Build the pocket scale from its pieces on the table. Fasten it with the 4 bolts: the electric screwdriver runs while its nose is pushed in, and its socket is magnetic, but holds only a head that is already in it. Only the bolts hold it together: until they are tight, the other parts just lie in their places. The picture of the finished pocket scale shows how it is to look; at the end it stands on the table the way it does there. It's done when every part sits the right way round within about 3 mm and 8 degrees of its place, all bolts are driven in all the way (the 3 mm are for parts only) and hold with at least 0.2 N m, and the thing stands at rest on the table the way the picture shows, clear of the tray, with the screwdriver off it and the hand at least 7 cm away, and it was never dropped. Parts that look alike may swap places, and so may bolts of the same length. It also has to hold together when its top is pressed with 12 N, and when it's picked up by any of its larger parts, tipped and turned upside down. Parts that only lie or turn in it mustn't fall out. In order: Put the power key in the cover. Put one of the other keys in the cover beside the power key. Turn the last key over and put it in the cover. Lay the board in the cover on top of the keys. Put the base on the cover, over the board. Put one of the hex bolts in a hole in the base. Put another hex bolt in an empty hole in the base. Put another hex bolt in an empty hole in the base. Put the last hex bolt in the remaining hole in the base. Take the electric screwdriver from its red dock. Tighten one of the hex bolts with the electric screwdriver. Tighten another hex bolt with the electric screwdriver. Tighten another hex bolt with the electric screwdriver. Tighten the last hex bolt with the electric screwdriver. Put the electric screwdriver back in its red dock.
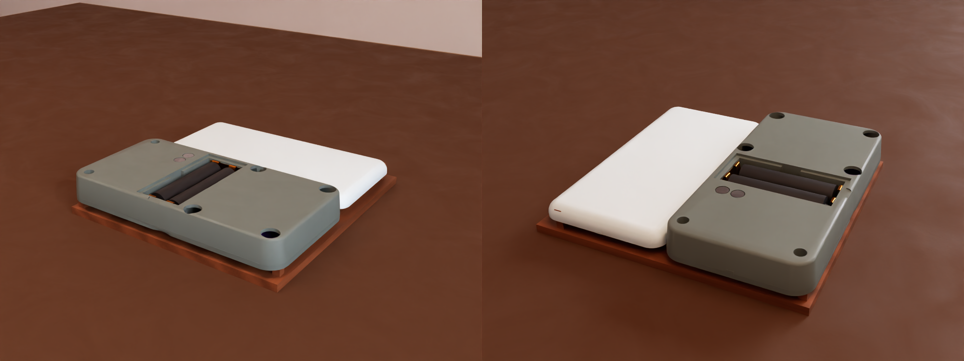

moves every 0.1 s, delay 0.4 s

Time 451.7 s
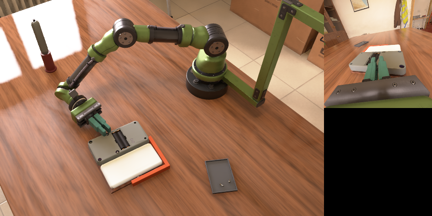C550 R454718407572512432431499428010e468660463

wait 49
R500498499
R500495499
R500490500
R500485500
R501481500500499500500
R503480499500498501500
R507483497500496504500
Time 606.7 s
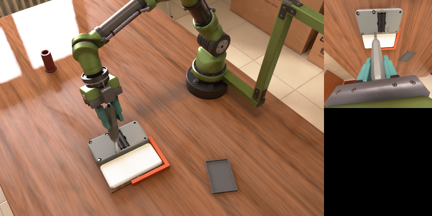C550 R465682388523594473578500563034e511610452

R500502501
R500503501
R500504501
R500505500
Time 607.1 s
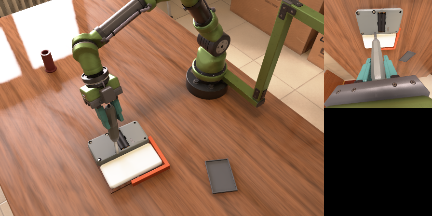C550 R465682388523593473578500563034e511610452

hold
R500504501
R500504501
hold
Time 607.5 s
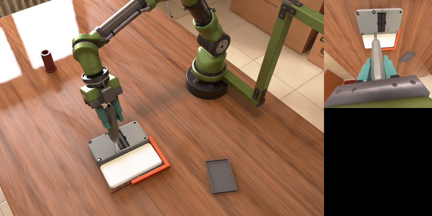C550 R465682388523593472578500563034e511610452

hold
hold
R500504500
hold
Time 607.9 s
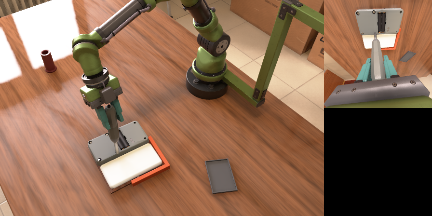C550 R465682388523593472578500563034e511610452

R500504500
hold
hold
hold
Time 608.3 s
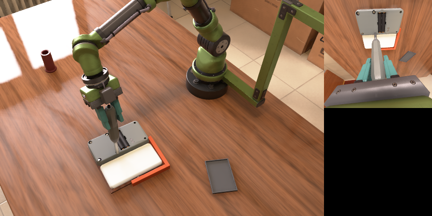C550 R465682388523593473578500563034e510610452

R500504501
hold
R500504500
R500504500
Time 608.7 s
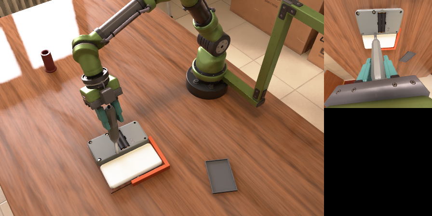C550 R465683388523593473578500563034e510610452

hold
R500504500
R500505500
hold
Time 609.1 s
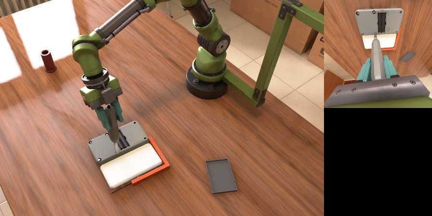C550 R465683388523593473578500563034e510610452

hold
hold
R500505501
hold
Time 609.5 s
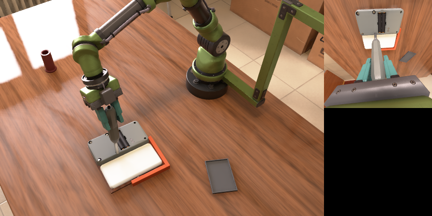C550 R465683387523594473578500563034e510610451

hold
hold
hold
hold
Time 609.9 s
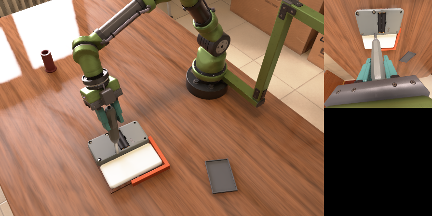C550 R465683388523593473578500563034e510610451

hold
hold
R499504500501500500500
hold
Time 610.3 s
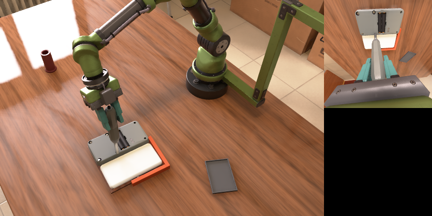C550 R465683388523593473578500563034e510610451

hold
hold
R500505501
hold
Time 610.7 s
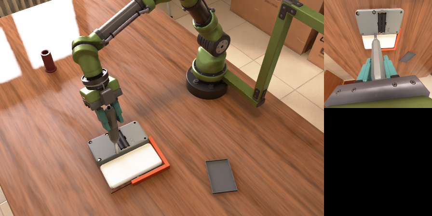C550 R465683387523593473577499563034e510611451

R500505501
hold
hold
hold
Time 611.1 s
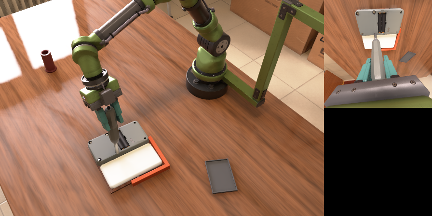C550 R465683387523593473577499563034e510611451

hold
hold
hold
hold
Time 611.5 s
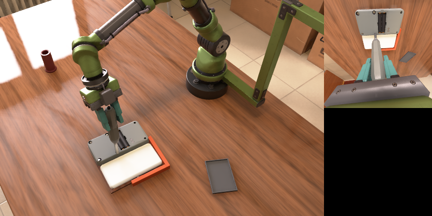C550 R465684387523593473577499563034e510611451

hold
hold
hold
hold
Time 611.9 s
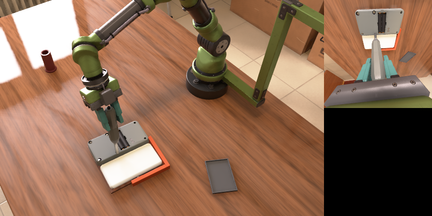C550 R465684387523593473577499563034e510611451

hold
hold
hold
hold
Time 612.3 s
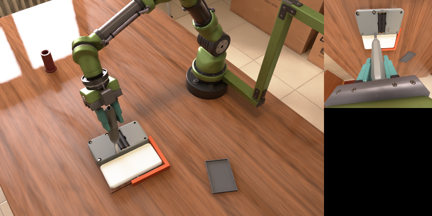C550 R465684387523593473577499563034e510611451

hold
hold
hold
hold
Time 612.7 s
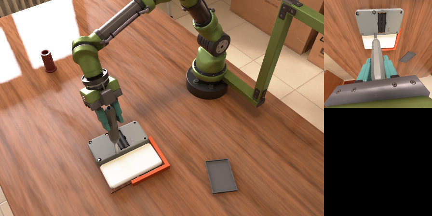C550 R465684387523593473577499563034e510611451

hold
hold
hold
hold
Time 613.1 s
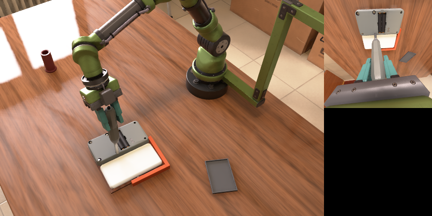C550 R465684387523593473577499563034e510611451

hold
hold
hold
hold
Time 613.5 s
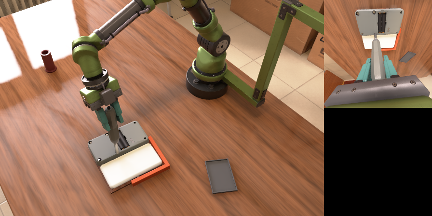C550 R465684387523593473577499563034e510611451

R500505501
R500506501
hold
hold
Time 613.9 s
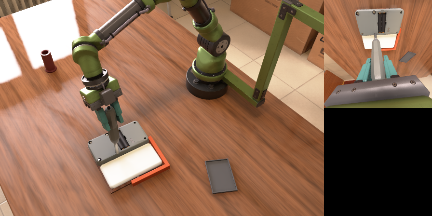C550 R465684387523593473577499563034e510611451

hold
hold
hold
hold
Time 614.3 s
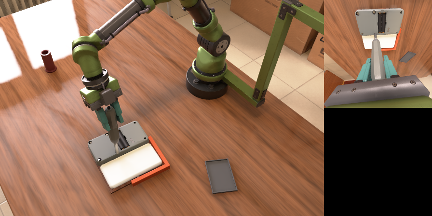C550 R465684388523593473577499563034e510611451

hold
R500507501
hold
hold
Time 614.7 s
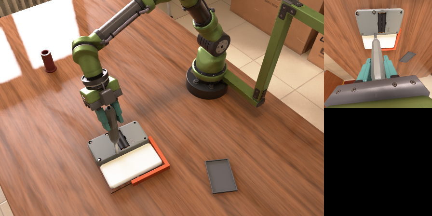C550 R465684388523593473577499563034e510611451

hold
hold
hold
hold
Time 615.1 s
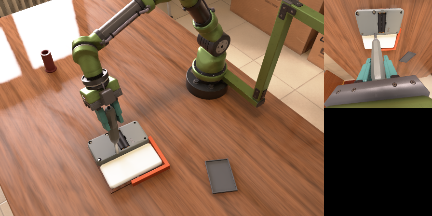C550 R465684388523593473577499563034e510611451

R501508500
hold
R501509500
hold
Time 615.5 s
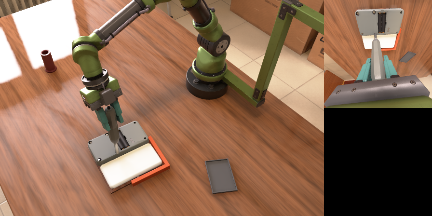C550 R465684388523593473577499563034e510611451

hold
hold
hold
R500506501
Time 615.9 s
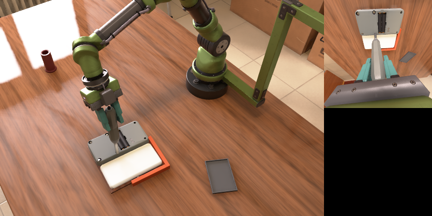C550 R465684387523594473577499563034e510610451

R500471502498500502500
R500429504496500505500
R501450504498500503500
R502511502501500499500
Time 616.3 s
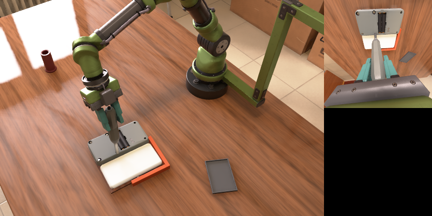C550 R465684387523594473577499563034e510610451

R502536499502500497500
R501519499
R500503499
R500500500
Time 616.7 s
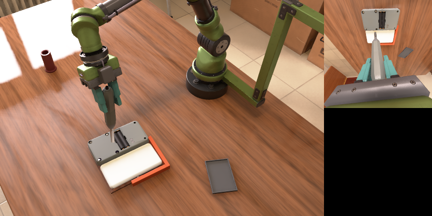C550 R465668389519594471577504563034e515607455

hold
hold
hold
hold
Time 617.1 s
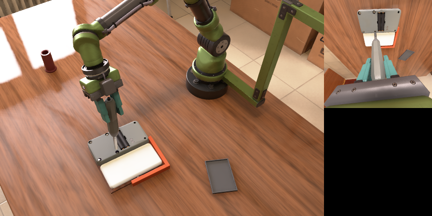C550 R465676389521594472577502563034e513608454

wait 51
R498499499
R495500497
R489501493501500499500
R483502489
R478503487
R476503487500500500500
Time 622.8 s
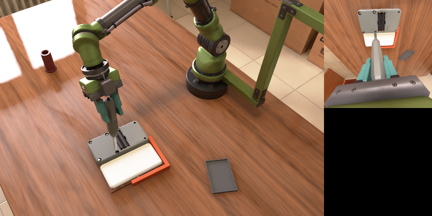C550 R465676388521594472577502563034e512609453

R479503489
R485504492500500500500
R492504496
R497503498
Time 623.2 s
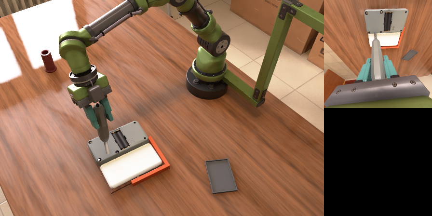C550 R456678383522594473577500563034e503616447

hold
hold
hold
hold
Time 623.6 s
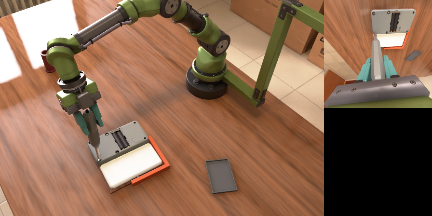C550 R452679381522594473577500563034e500620445

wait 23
R500500500
R500501500
R500502501
R500502501
R499501500
hold
R500501500
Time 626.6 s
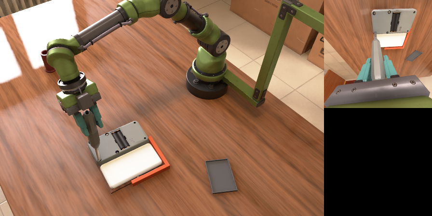C550 R452680380522594473577500563034e500620445

hold
hold
hold
hold
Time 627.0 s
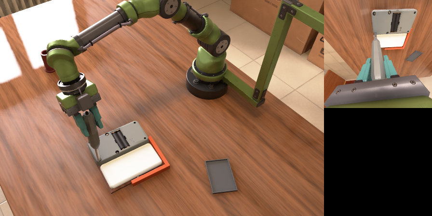C550 R452681380522594473577500563034e499620445

hold
hold
hold
hold
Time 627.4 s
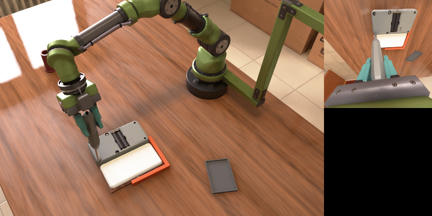C550 R452681380522594473577500563034e500620445

hold
hold
hold
hold
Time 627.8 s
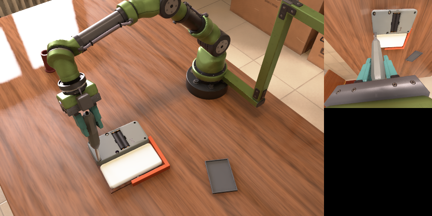C550 R452681380522594473577500563034e500620445

hold
R500501499
R501501499
hold
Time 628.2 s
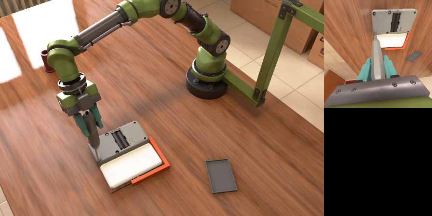C550 R452681380522594473577500563034e500620445

R501501500
R501501502
R501501503
R499501503
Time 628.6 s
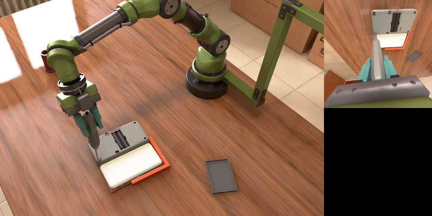C550 R452681380522594473577500563034e500620445

R498501502
R497501501
R497501500
R497501499
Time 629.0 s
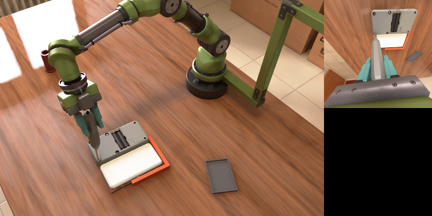C550 R452681381522594472577501563034e500619445

R498501497
R500501497
R501501497
R503501498
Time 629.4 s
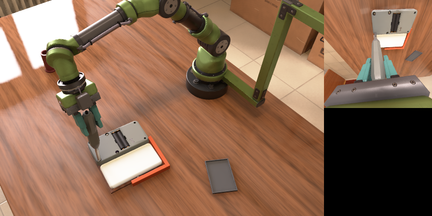C550 R451681381523593473577500563034e499621445

R503501498
R503500499
R502500501
R501501502
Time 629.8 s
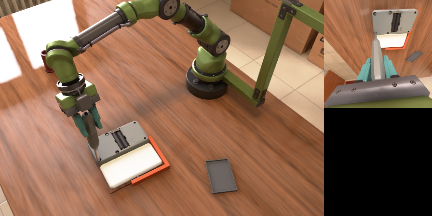C550 R451681380522594473577500563034e499621444

R499501503
hold
R499501502
hold
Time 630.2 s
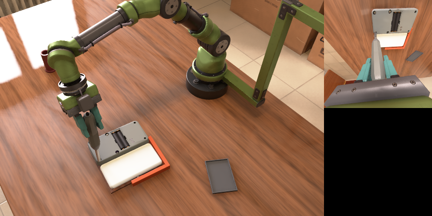C550 R452681380522594473577500563034e500620445

hold
hold
hold
hold
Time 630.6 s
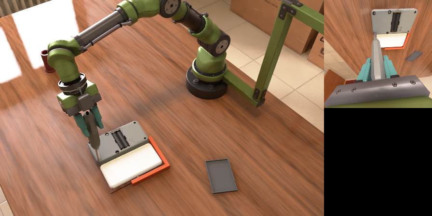C550 R452681381522593472577500563034e500620445

hold
hold
hold
hold
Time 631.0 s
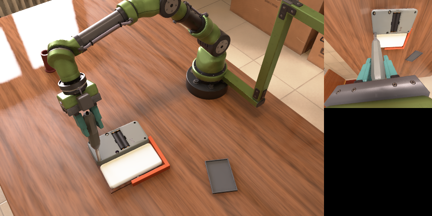C550 R452681381523593472577500563034e500620445

hold
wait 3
R499501500
R499502500
R500503500
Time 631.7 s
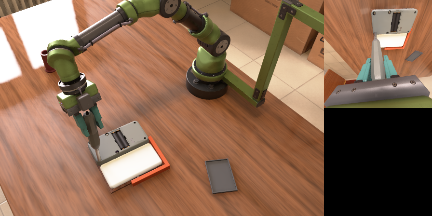C550 R452681381523593472577500563034e500620445

R500504500
R500504500
R500505501
R500505501
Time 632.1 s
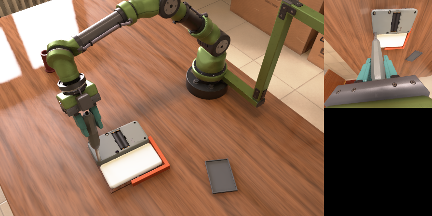C550 R452681380523593473577500563034e499620445

hold
R500504500
hold
hold
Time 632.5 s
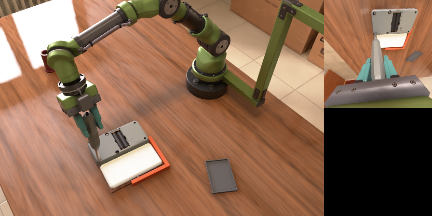C550 R452682380522593472577500563034e499620445

hold
R500504500
R499504500
hold
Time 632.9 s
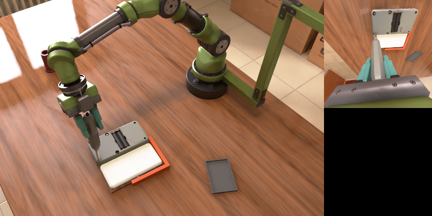C550 R452682380523593472577500563034e499620445

hold
R500504501
hold
hold
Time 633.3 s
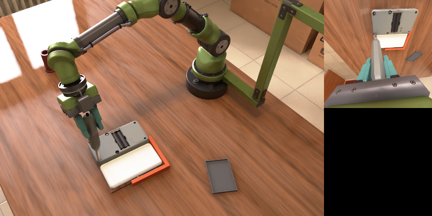C550 R452682380523593473577500563034e499620445

R500504500
hold
hold
hold
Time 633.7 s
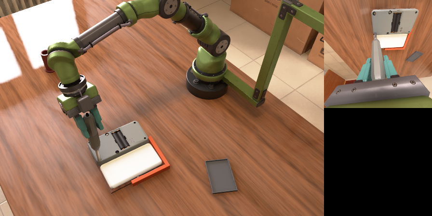C550 R452682380523593472577500563034e499620445

R500504501
hold
R500504500
hold
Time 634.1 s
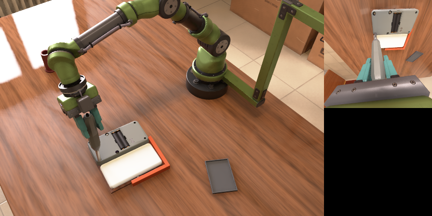C550 R452683380523593473577500563034e499620445

hold
hold
R499504500
hold
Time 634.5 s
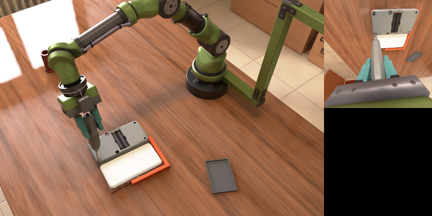C550 R452683380523593473577500563034e499620445

R500504501
R500504501
R500504500
hold
